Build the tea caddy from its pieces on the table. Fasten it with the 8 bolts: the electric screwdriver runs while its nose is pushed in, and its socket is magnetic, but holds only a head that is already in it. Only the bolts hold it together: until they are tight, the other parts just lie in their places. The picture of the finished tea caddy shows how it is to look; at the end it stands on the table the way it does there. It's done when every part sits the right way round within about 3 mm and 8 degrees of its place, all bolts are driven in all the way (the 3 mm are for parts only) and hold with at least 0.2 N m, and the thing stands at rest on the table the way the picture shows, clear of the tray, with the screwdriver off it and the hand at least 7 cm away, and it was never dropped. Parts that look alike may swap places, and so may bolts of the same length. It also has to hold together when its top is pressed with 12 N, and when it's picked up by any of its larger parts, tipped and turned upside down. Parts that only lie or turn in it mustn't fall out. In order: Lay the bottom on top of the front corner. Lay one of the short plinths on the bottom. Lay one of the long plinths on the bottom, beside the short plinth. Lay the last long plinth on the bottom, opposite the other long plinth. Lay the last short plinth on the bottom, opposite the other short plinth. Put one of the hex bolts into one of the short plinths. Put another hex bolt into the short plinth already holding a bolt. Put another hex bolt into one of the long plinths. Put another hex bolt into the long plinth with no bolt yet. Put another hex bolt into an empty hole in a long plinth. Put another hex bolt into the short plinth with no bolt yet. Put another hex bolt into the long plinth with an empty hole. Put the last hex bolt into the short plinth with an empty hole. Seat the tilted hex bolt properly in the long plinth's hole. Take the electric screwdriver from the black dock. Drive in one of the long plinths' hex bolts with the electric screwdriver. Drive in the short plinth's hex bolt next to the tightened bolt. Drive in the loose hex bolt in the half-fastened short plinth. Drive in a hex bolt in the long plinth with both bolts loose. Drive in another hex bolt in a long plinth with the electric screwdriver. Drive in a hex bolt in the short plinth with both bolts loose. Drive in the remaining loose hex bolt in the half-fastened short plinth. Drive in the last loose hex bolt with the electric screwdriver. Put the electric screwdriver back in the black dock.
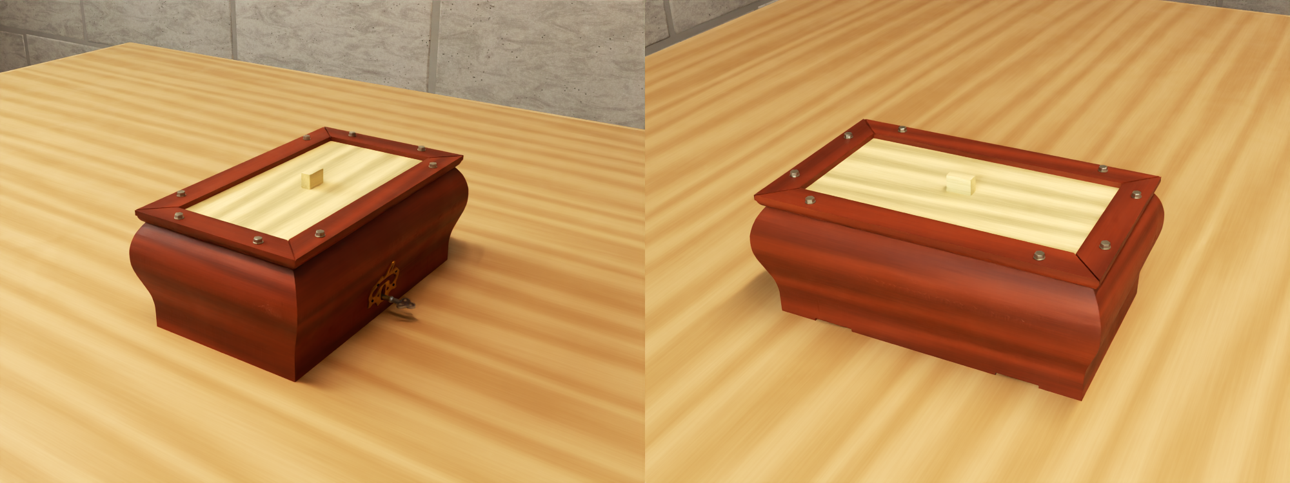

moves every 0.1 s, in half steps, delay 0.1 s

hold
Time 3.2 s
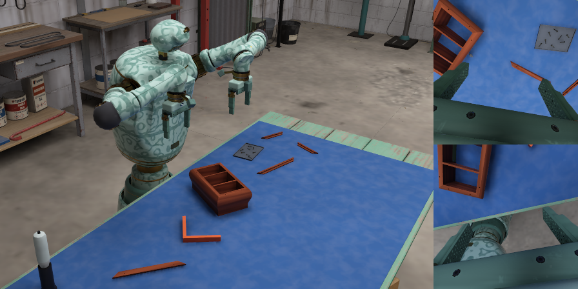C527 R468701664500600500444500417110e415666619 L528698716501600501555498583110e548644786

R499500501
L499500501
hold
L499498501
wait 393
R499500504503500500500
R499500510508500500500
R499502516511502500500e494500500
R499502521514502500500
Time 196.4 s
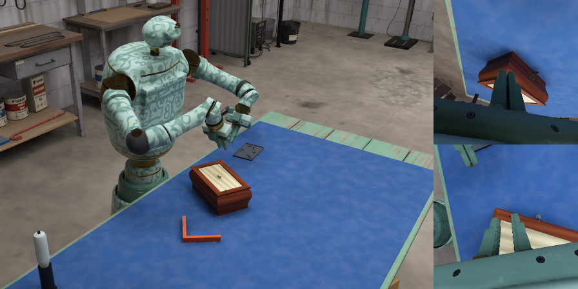C527 R513730693526589538583500445018e437700639 L519740721465577447588509454002e536717819

R505514575515500490500 L484500470483508497500
R505516552511500494500 L490500485492504500500
R502512527 L496500496497502500500
R500508511
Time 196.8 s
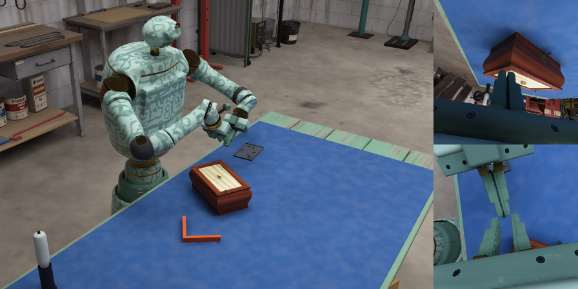C527 R514732709532582548583500445018e439708643 L515739713461569440584500446002e534723815

hold
hold
hold
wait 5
R501502501
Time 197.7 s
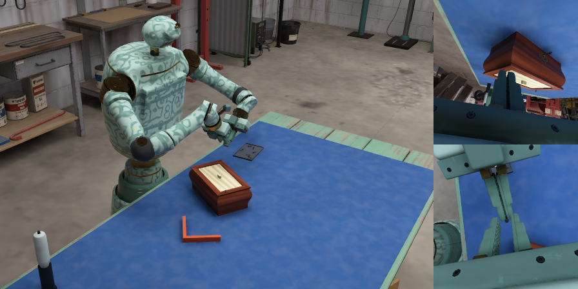C527 R514733710532581549583501445018e439709644 L515740713461569440584500446002e534723815

R503508503
R503512506
R504512507
R503508506
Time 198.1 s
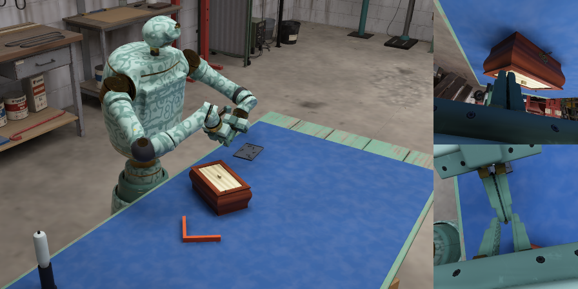C527 R515735711532581549583501445018e439710644 L515740713461569440584500446002e534723815

R501504504
hold
hold
R500498500501500499482
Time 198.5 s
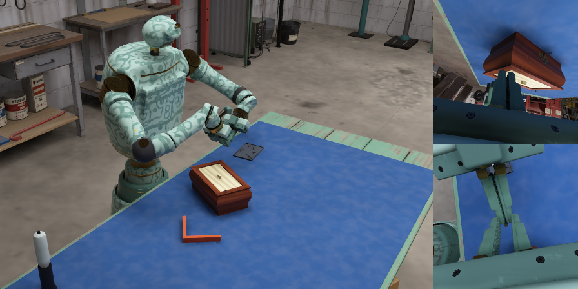C527 R515736712532581549583501445018e440711645 L515740713461569440584500446002e534723815

hold
hold
hold
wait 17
L499500501500500500514
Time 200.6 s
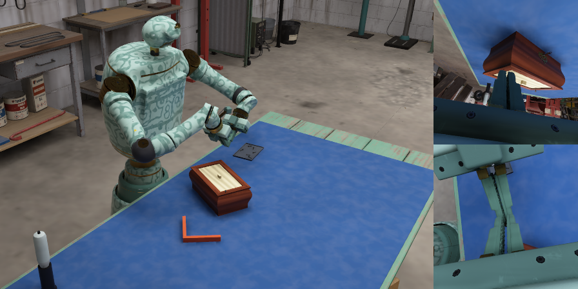C527 R515736712532581550583501445006e440711645 L515740713461569439584500446002e534723815

L499500501500500500509
hold
hold
R496500499 L501496504
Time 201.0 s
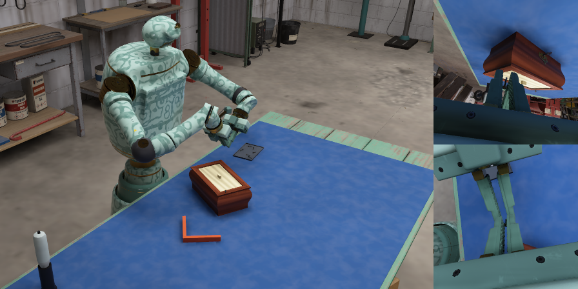C527 R515736712532581550583500445006e440711645 L515740713461569439584500446011e534723815

R494498494 L506492508
R496496487499500501500 L509486517
R498496479496500501500 L511484525503500500500
R505498463492500506500 L519492535508498497500
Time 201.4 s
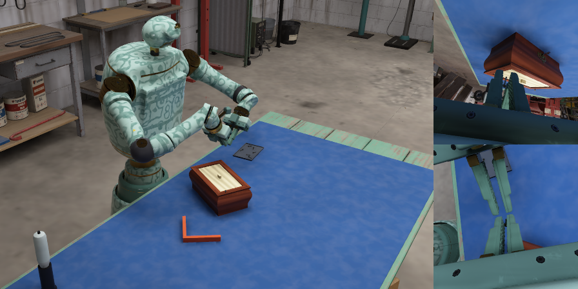C527 R515736710532581549583501445006e439711644 L517738716461570440584500446011e534722817

R514498443486500509500e508478494 L526504545517496494500
R519500426483500511500 L537520559525492491504
R525502412479500513500 L549538576532490490500
R526504405476500516500 L554548584537488488500e503472540
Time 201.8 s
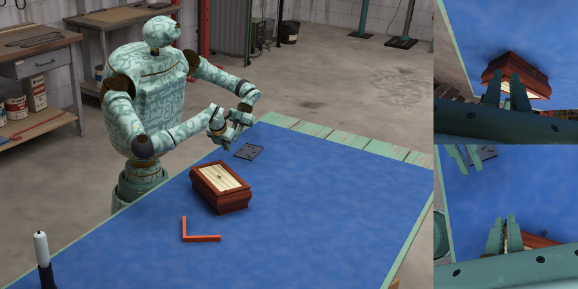C527 R518736696526588540583501445006e440706643 L524740727467580449587503450015e536716824

R526504405476500516500 L553554589539486486500
R526504408475500514500 L552554587538486484500
R525502406475500514500 L550554589537486483500
R525502406475500514500 L549556587537484483503
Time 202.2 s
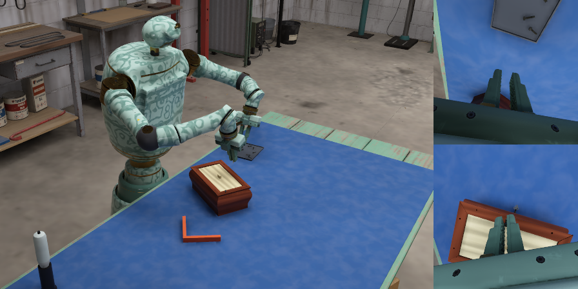C527 R524737675515596524584501445006e445698643 L535752746481594470592506461015e537710832

R525500406476500513500 L547556586535484481500
R523506411476500513500 L543552579532486481494
R519516418477502511500 L536546569527488484500
R516526432482502510500 L527536552520492489500
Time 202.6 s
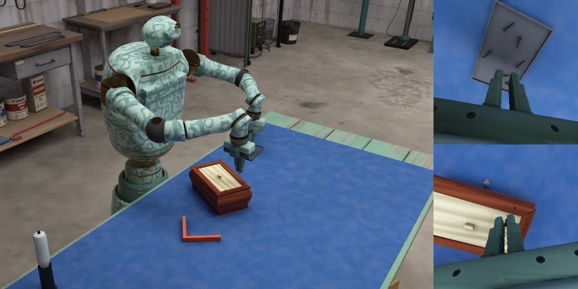C527 R529738655504600508584501445006e453692647 L545763764496600493596502473012e535707838

R511534455487500507500 L516526530513496493500
R507532473492500503500 L507516513
R503522491 L503508503
R501510501
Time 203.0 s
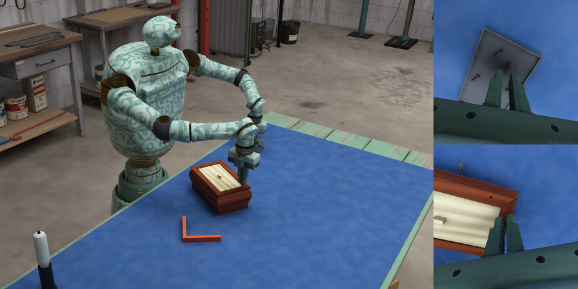C527 R531745646499600501583501445006e458692653 L549769770500600501597500476012e534708840

hold
hold
hold
L499498501
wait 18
R497500500500500500506 L500500500
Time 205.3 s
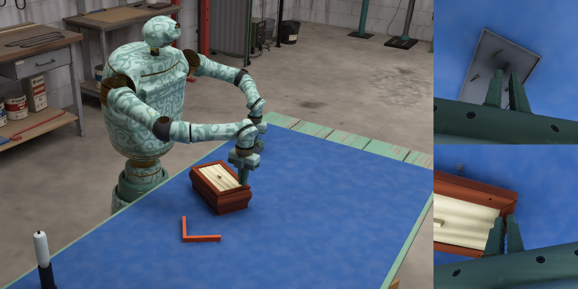C527 R531746647500600500583500445006e459693653 L549769770500600501597500476012e534708840

L499506499
R499502499 L499512499499498499500
R500504500 L500514500
R499504501 L500512500
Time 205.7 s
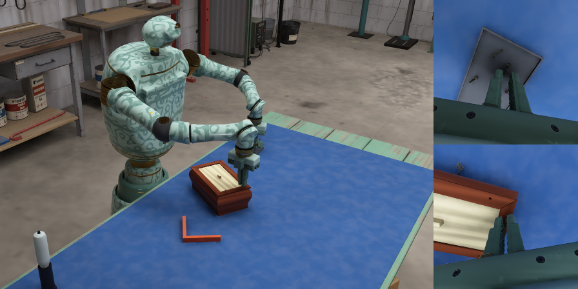C527 R531746646500600500583500445006e458693653 L549771770501600500597499477012e534709840

R499502501 L499508499
R499502499 L500504500
R500504500 L499504501
R499504501 L499504501
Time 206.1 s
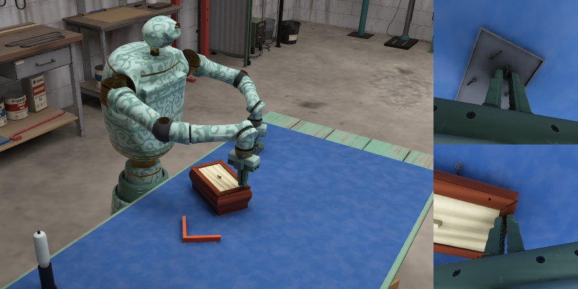C527 R531747646500600500583500445006e458694653 L549772769501600500597499477012e534710840

R499502501
R499502501 L499504501
R499504501
hold
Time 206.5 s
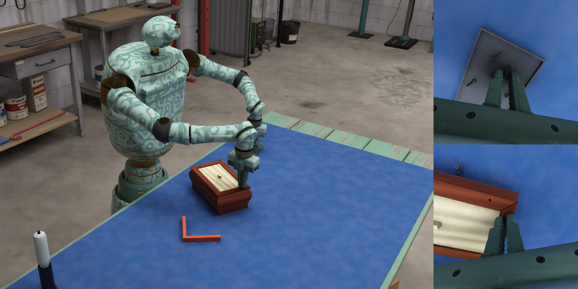C527 R531748647500600500583500445006e458694653 L549773769501600500597499477012e533710840

R500502500
R500502500
R499504501 L500502500
R499504501
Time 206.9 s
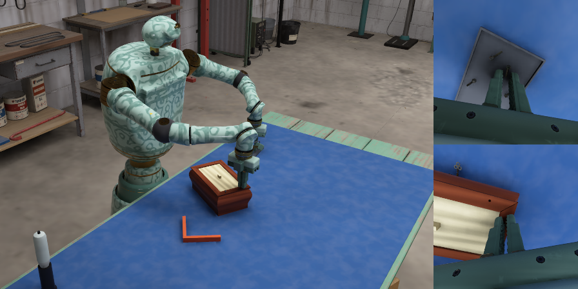C527 R531748647500600500583500445006e458694653 L549773769501600500597499477012e533710840

hold
L499504501
hold
hold
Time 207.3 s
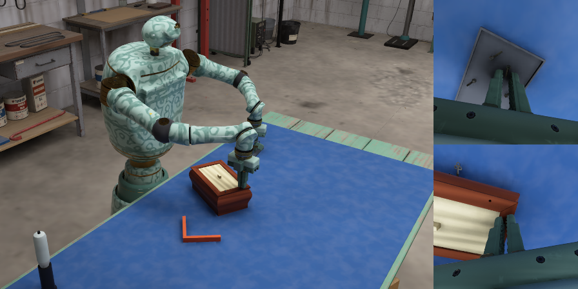C527 R531748647500600500583500445006e458694653 L549773770501600500597499477011e533710840

hold
R500502500 L500502500
hold
L500504500500500500497
hold
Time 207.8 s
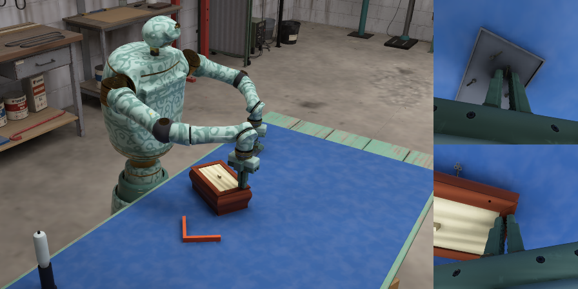C527 R531749647500600500583500445006e458695653 L549773769501600500597499477011e534710840

R497502500 L499502501
L499502501500500500497
R499504499
hold
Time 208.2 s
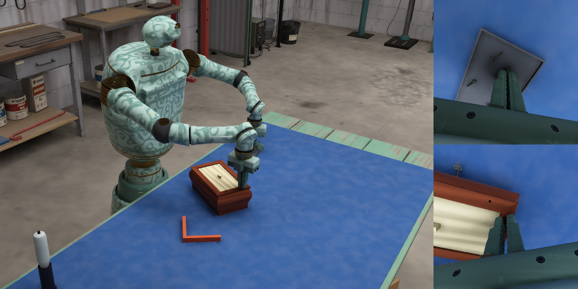C527 R531749647500600500583500445006e458695653 L549773770501600500597499477002e534710840

R499502499
hold
hold
hold
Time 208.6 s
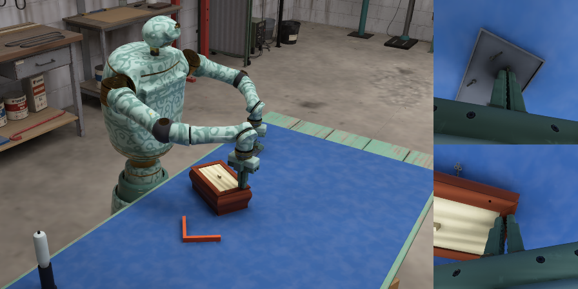C527 R531749647500600500583500445006e458695653 L549773770501600500597499477002e533710840

hold
Re503542517 Le504492499
hold
hold
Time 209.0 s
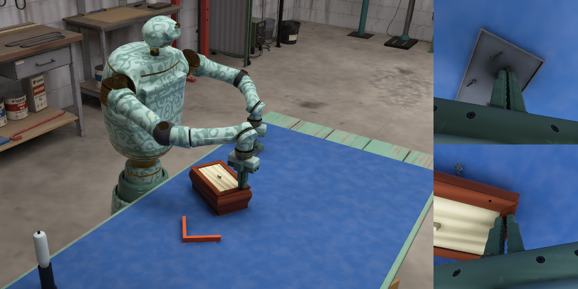C527 R531749647500600501583500445006e458698655 L549773770501600500597499477002e534709840

hold
hold
hold
hold
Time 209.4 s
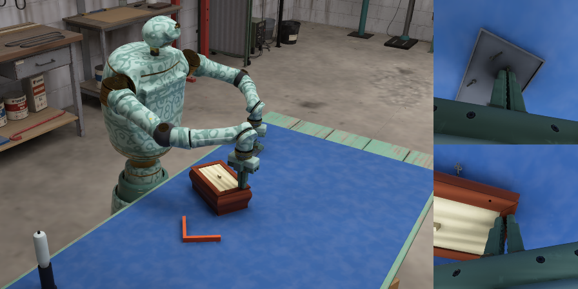C527 R531749647500600500583500445006e459700655 L549773770501600500597499477002e534709840

hold
hold
hold
hold
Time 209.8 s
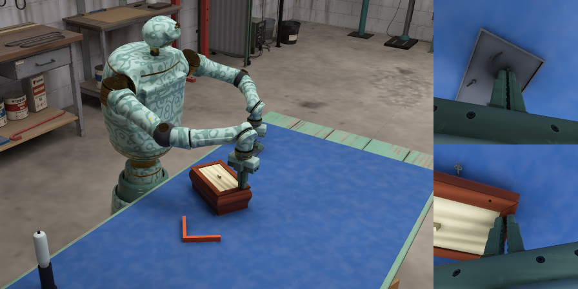C527 R531749647500600500583500445006e459700655 L549773770501600500597499477002e534709840

R500502500500500500515
R500502500500500500510
hold
hold
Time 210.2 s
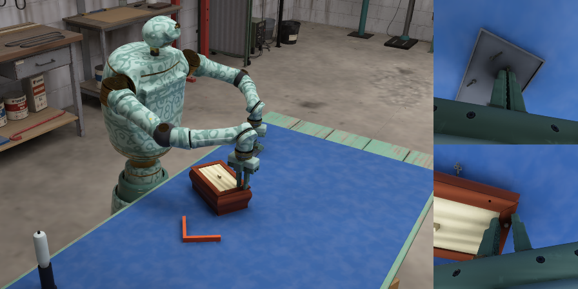C527 R531749647500600501583500445016e459700655 L549773770501600500597499477002e534709840

R500496500 L499500499
R500486500 L499488499
R499472501 L500474497
R496450510500502497500 L497450494499494501500
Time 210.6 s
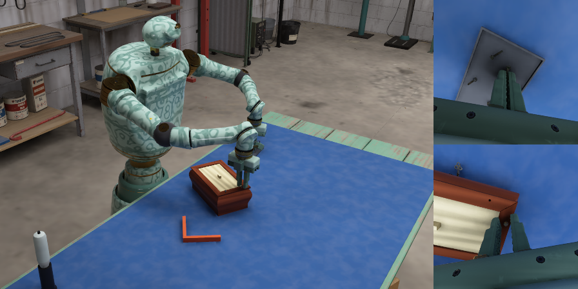C527 R531747647500600500583500445016e459699655 L549771769501600500597499477002e534708840

R493432521501504496505 L493430490499486504500
R489432540506508491500 L487418479497474509500
R483444560508514486497 L483414466496462513500
R477466578513518482500 L477420458496452518500
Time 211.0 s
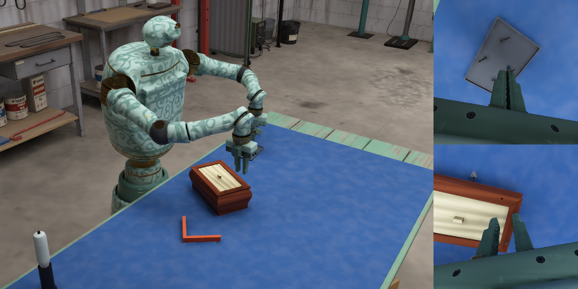C527 R530734653506600502580497441021e456695651 L547756766497600498600503491002e537703839

R471484592517520480500 L471430452496446521500
R470492599518522479500 L469450449499444521500
R471496598520522477500 L470470451500446523500
R471498598521522479500 L471484452502446524500
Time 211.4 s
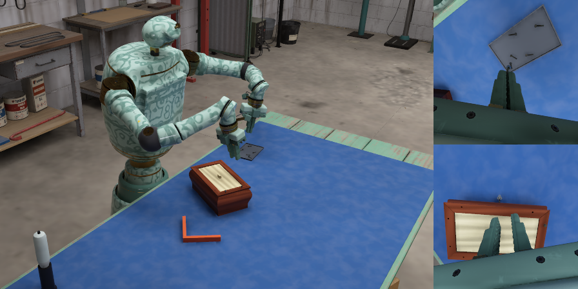C527 R524730673523597510569491428018e447699645 L541743755484598492593517531002e541696833

R468498598522522480500 L471494455503446525500
R467498599522520480500 L471496452506446525500
R467496596524520481500e482544507 L471496452507448527500
R471496586523518483500 L471494452507450527500
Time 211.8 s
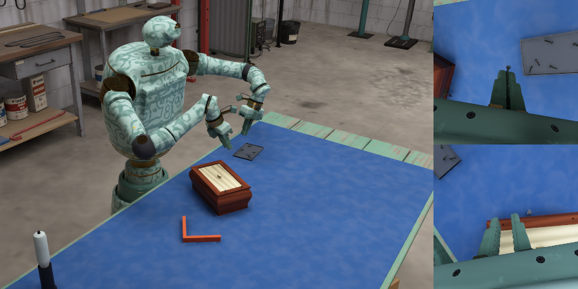C527 R517730693540589519555493417018e440707643 L535741745470595487569531566002e544695825

R477498581521514484500 L473496454510448527500
R482500561514510489500 L473498454512450528500
R486500540510506493500 L473498454513450530500
R493498518 L473498454516452530500
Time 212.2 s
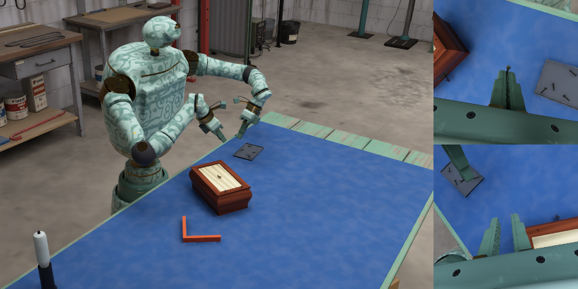C527 R512730708551582526546499411018e439714646 L529741734457588480531535589002e545696818

R497498506 L474496452516454530500
L474496452517454531500
L474496452519454532500
L473496454521458532500
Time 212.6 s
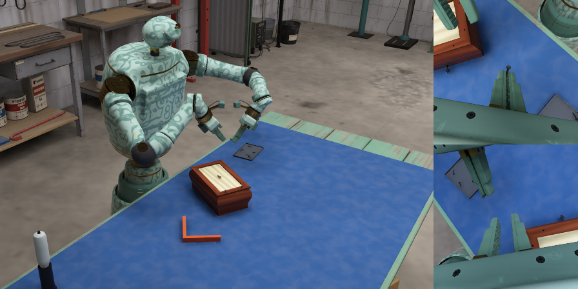C527 R512729710552581527545500411018e439715647 L523740724445580475490524597002e545697811

R501502501 L471498455521462532500
R506508506 L477498461519468527500
R510516510 L481498470516474521500
R511516508 L489498483509484514500
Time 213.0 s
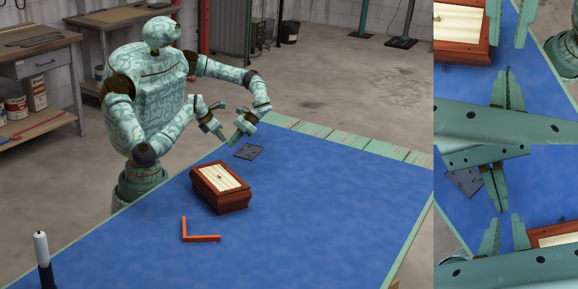C527 R513731710552581527546500411018e439716647 L518740714436571471461503592002e545698804

R509512506 L496498493503492506500
R503508503 L499498499
hold
hold
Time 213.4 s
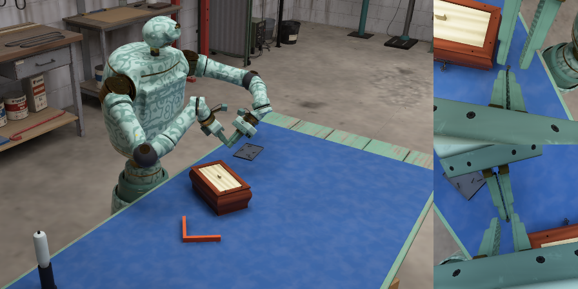C527 R514733711552581527546500411018e440718649 L517740713435569469456498590002e545698802

R499498501
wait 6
R500500500
R501504501
R503508500
R504508501
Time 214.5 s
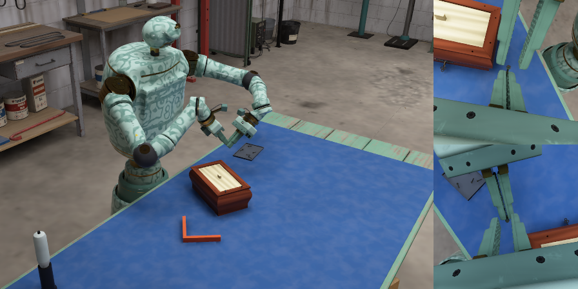C527 R514734711552581527546500411018e440718649 L517740713435569469456499590002e545698802

R506508503
R506506503
R504504501
hold
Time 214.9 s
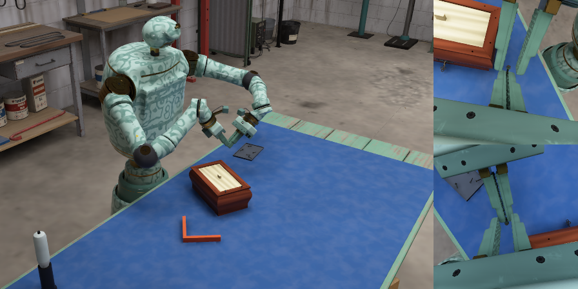C527 R516736712552581527546500411018e440720650 L517740713435569469456499590002e545698802

hold
R497498500500500500482
hold
hold
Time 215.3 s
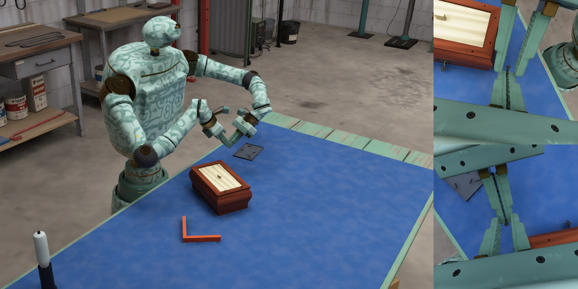C527 R516736712552581527546500411006e440720650 L517740713435569469456499590002e545698802

R500500500
hold
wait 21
L499498501500500500509
hold
